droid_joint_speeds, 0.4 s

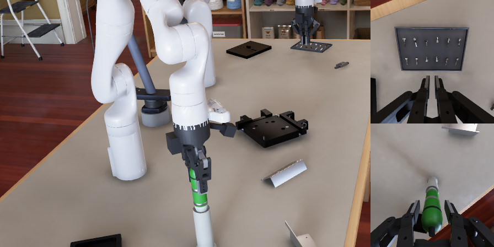R joints -32 24 12 99 -5 58 86, 389 -611 192, -1 0 -100, 65 -76 0, 50. L joints -37 42 17 97 -17 44 -10, 386 695 57, 0 0 -100, 96 -29 0, 10. Camera 810 -1582 851, -36 82 -44, 93 35 -12

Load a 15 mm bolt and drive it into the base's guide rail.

[0.00, 0.00, 0.00, 0.00, 0.00, 0.00, 0.00, 1.00, 0.00, 0.00, 0.00, 0.00, 0.00, 0.00, 0.00, 0.88]
